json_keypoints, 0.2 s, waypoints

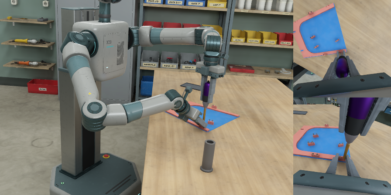R 653 12 28, 25 75 -61, 95 -32 0, 28. L 661 12 156, 1 1 -100, 95 -31 0, 34. Base. Camera 1167 -1331 632, -50 80 -33, 84 54 6
{"right": {"points": [623.1, -78.0, 101.5, 630.2, 19.6, 27.9, 676.0, 4.2, 27.9]}, "left": {"points": [660.7, 10.9, 275.6, 687.1, 3.2, 155.7, 635.8, 20.1, 155.5]}, "base": [0.0, 0.0, 0.000]}

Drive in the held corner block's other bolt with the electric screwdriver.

{"right": {"points": [623.4, -77.8, 99.8, 643.8, 15.1, 26.0, 662.7, 8.8, 26.0]}, "left": {"points": [660.3, 11.3, 271.6, 670.5, 9.2, 151.6, 651.5, 15.4, 151.6]}, "base": [0.1, 0.0, 0.000]}
